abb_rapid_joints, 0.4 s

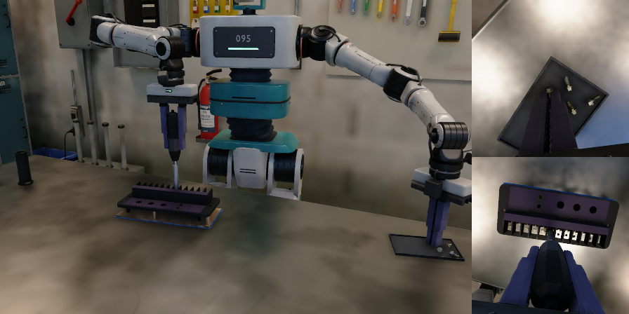R joints 99 31 -102 101 -84 82 68, 450 -118 196, 0 0 -100, 1 -100 0, 33. L joints 52 55 -57 47 -106 77 124, 488 562 16, 0 0 -100, 70 72 0, 4. Torso joints 395. Base. Camera 1460 332 495, -92 -25 -29, -26 97 0
T_ROB_R: MoveAbsJ [98.8,31.5,-102.0,100.8,-83.8,81.6,67.7], vmax, fine, tool0;
T_ROB_R: g_MoveTo 32.8;
T_ROB_L: MoveAbsJ [52.4,54.5,-57.4,47.1,-105.8,76.5,124.1], vmax, fine, tool0;
T_ROB_L: g_MoveTo 3.6;
Set_torso [395.5];
Set_base [0.0,0.0,0.0];

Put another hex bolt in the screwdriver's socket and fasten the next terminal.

T_ROB_R: MoveAbsJ [98.8,32.0,-102.0,101.8,-84.1,81.4,68.1], vmax, fine, tool0;
T_ROB_R: g_MoveTo 0.0;
T_ROB_L: MoveAbsJ [52.4,54.6,-57.4,47.1,-105.8,76.5,124.1], vmax, fine, tool0;
T_ROB_L: g_MoveTo 0.2;
Set_base [0.0,-0.1,0.0];
